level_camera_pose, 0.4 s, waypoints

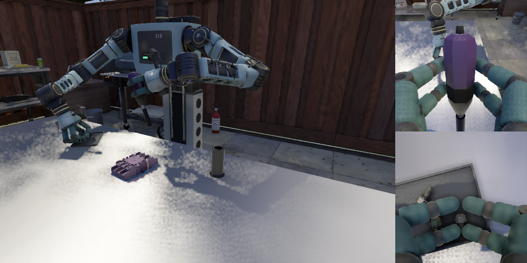R -456 369 874, 47 88 -4, -9 0 -100, 3, tips 19 -10 109, 19 9 109, -19 9 108, -19 -9 108. L -201 135 788, -79 35 50, 54 0 84, 27, tips 18 20 130, 19 -23 131, -19 -23 131, -19 21 130. Base. Camera 375, 0 34 94, 100 -1 0
R386592468547588496491500400003t500500500i500500500m500500500r500500500 L450534447421535550554500584027t500500500i500500500m500500500r500500500 B500500500

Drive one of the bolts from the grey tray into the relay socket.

R386592469566574494491500400000t500505500i500495500m500497501r500503501 L437543464467560573591500541012t500476491i501538481m500540475r501461476
